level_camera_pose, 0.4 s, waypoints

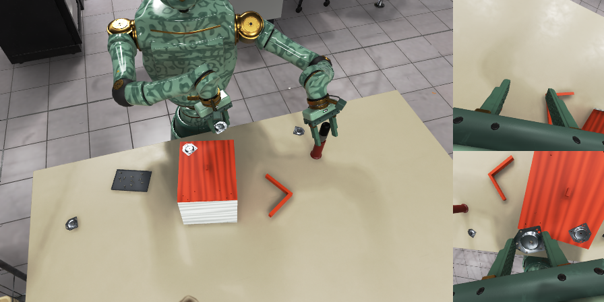R -37 909 753, 19 98 -4, -86 15 -48, 46. L 323 926 709, 30 85 -43, -86 4 -51, 62. Base. Camera 1219, -1 82 58, 100 2 0
R491727438519598496414515452046 L581732427530585457414504449062 B500500500

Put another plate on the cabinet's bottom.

R492746438502600501431502427036 L581732427530585457414504448062
